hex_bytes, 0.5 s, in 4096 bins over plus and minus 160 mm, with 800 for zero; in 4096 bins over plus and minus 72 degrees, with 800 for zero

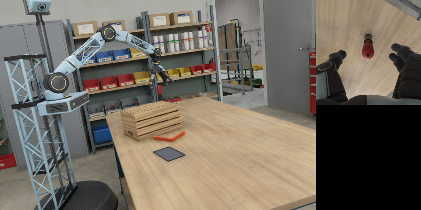R -24 280 2161, 0 100 0, 81 0 58, 126, tips 0 -77 176, 30 73 178, 0 73 178, -30 125 157. Base. Camera 1250, -3 20 98, 99 13 0

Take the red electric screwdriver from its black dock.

7F77F896E8008008005FF80088D80680071F802800727802800800800800800800
